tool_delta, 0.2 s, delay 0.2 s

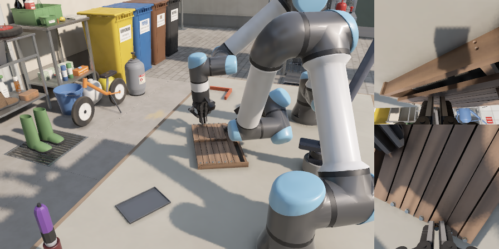R 61 638 1257, 10 99 8, -87 13 -47, 6. L 169 643 1179, -58 68 45, -61 1 -80, 8. Camera 1454, -1 47 88, 100 2 0

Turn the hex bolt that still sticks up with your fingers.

R502500501501500467494 L512501510500503501501
